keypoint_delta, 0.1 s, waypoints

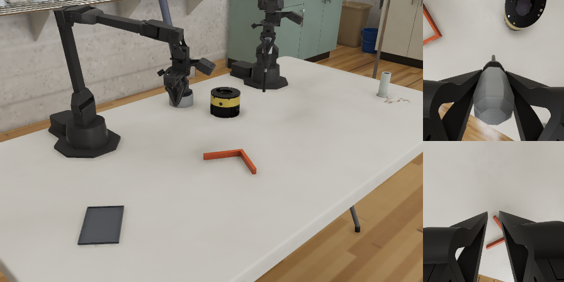R -94 516 1283, 0 100 0, 24 0 97, 16. L 203 429 1555, -1 100 -6, 14 6 99, 33. Camera 703, 1 45 89, 100 -2 0

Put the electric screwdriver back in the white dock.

R500500499501501502501501502 L589500491484500493520500503
